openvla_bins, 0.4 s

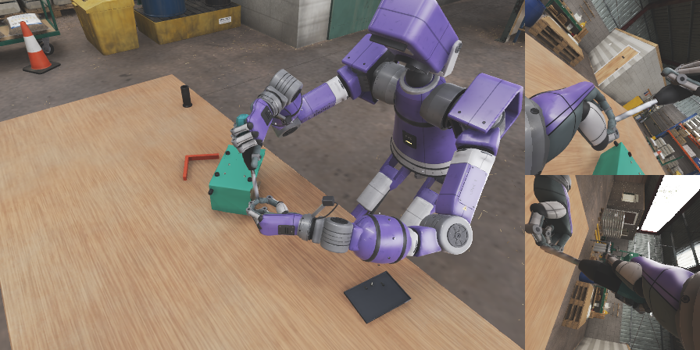R -86 -64 813, -87 49 11, 18 51 -84, 0, tips 64 96 79, 21 34 80, 5 31 73, -11 24 54. L -17 64 892, -52 -51 69, 85 -34 39, 0, tips 18 -39 106, 19 -52 108, 7 -45 63, -10 -43 56. Base. Camera 845, 0 -76 -65

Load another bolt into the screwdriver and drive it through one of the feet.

128 123 138 137 178 153 0 128 128 128 128 128 128 128 128 128 128 128 128 128 128 128 128 128 128 0 128 128 128 128 128 128 128 128 128 128 128 128 128 128 128
